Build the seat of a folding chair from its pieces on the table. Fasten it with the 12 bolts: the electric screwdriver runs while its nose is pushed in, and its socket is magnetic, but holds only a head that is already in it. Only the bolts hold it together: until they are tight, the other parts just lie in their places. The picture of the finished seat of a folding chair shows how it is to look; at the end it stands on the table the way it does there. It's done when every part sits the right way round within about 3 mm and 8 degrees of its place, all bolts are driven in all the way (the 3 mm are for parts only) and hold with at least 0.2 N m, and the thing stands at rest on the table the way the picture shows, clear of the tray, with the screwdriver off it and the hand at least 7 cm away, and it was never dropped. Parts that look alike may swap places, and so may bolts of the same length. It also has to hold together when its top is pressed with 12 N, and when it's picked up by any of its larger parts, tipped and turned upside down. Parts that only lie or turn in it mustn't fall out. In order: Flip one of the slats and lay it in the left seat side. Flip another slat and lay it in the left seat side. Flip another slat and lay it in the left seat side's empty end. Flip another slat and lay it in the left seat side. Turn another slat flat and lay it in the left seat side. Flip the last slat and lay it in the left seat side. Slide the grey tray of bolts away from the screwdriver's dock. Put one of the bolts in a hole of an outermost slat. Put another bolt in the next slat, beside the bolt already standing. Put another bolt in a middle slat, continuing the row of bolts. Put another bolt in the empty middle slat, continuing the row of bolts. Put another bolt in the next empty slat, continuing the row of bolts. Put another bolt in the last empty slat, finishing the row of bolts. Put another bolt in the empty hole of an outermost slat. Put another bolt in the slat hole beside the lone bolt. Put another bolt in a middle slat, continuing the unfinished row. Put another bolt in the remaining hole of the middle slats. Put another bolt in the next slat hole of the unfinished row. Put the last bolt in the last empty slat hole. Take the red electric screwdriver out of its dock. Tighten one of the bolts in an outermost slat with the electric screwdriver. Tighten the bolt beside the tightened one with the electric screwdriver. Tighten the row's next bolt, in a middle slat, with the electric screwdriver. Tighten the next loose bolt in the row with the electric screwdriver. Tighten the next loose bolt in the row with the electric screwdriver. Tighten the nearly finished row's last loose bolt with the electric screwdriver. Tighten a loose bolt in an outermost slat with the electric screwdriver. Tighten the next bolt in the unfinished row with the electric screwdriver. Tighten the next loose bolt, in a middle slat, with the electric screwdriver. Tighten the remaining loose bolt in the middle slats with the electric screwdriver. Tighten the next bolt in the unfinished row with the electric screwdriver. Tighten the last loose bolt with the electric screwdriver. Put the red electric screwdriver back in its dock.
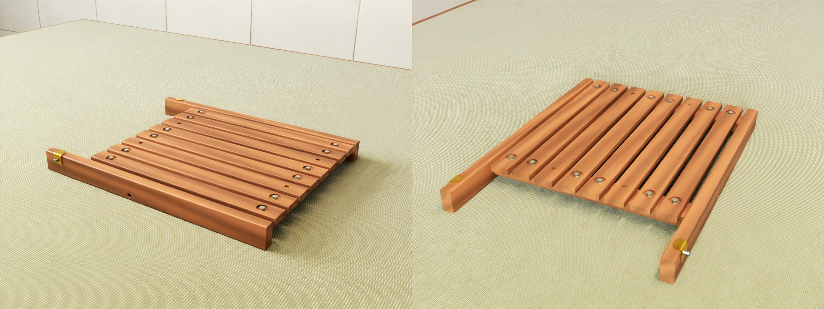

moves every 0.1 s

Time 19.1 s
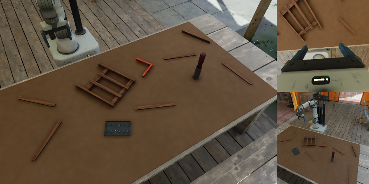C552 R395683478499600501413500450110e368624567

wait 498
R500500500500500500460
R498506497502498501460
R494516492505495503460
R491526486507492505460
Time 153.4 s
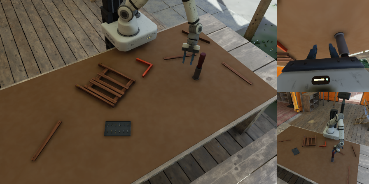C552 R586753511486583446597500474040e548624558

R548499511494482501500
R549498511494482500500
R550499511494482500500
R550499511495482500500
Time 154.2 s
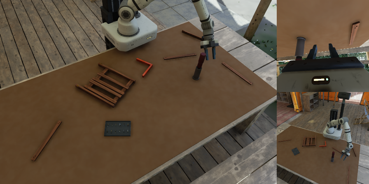C552 R629752521518572433597501526040e562635568

R552498513495482497500
R552498512495482497500
R550501512495482497500
R544505511496484497500
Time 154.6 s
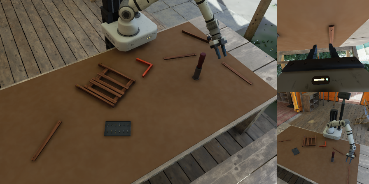C552 R650752527537567435587500550040e567642571

R531514508497489498500
R519521505498493498500
R509522502499496499500
R503517500
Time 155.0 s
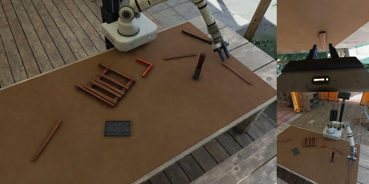C552 R658760528544564437582500558040e572651572

R500509500
hold
hold
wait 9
R500501500500500500493
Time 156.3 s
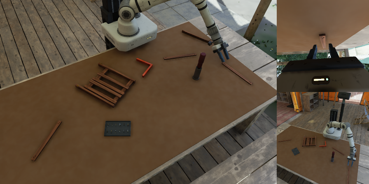C552 R657762528544564437582500558040e572652572

R500506500
R501513500
R501515501500499500500
R500512501
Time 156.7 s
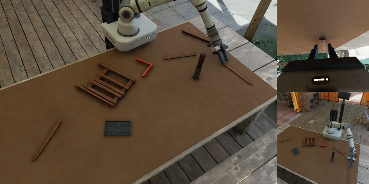C552 R658766529544564438581500558033e574656571

R500509500
R500508500
R500506500
hold
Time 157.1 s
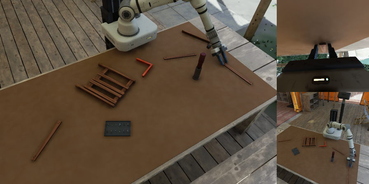C552 R658770529545564438581500558033e575658571

hold
hold
hold
R500499500500500500482
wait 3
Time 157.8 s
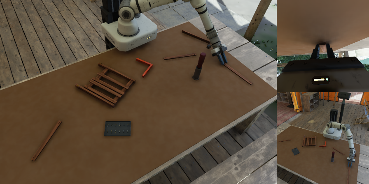C552 R658770529545564438581500558021e575658571

hold
hold
hold
R500500500500500500493
R500500500500500500504
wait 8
R499498500
R499488500
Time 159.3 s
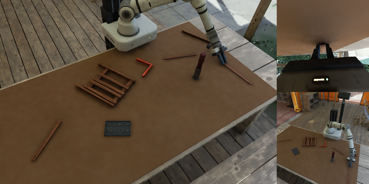C552 R657769529544564438581500558020e575658571

R499478499500501500500
R497471497502502501500
R493468493504504503500
R487465488507507505500
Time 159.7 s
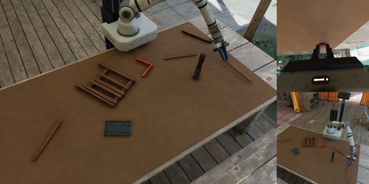C552 R655757527540568439584500555020e571649571

R482463483510510506500
R480463480512511507500
R479463479513512507500
R479463480514512506500
